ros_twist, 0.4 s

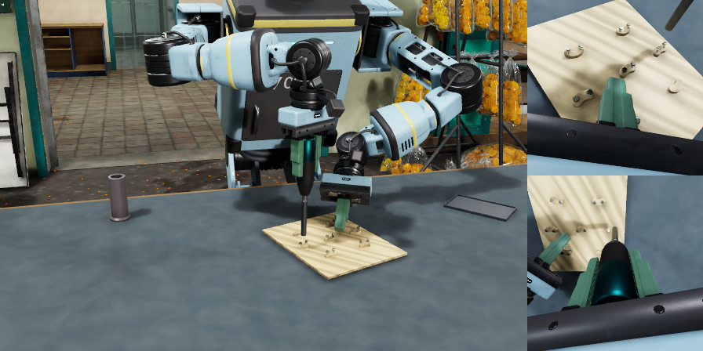R 577 -121 184, 0 -1 -100, 50 -87 1, 35. L 519 -19 26, 71 -41 -57, -50 -87 0, 0. Base. Camera 1534 -445 513, -92 23 -32, 24 97 0

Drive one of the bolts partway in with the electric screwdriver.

right_twist: {linear: {x: 0.002, y: 0.001, z: -0.017}, angular: {x: 0.00, y: 0.00, z: 0.00}}
right_gripper: {position: 0.025}
left_twist: {linear: {x: 0.000, y: 0.000, z: 0.000}, angular: {x: 0.00, y: 0.00, z: 0.00}}
left_gripper: {position: 0.000}
cmd_vel: {linear: {x: 0.000, y: 0.000}, angular: {z: 0.000}}
